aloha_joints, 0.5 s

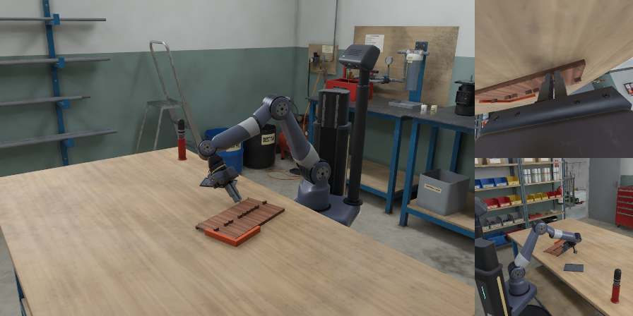R joints 38 39 72 36 92 55, 489 -165 28, 11 66 -74, -99 16 0, 6. Torso joints 247. Base. Camera 1806 550 660, -84 -46 -30, -48 88 0
[0.658, 0.689, 1.250, 0.628, 1.600, 0.964, 0.06, 0.247, 0.000, 0.000, 0.000]

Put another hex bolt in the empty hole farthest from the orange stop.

[0.655, 0.688, 1.257, 0.628, 1.591, 0.961, 0.04, 0.247, 0.000, 0.000, 0.000]
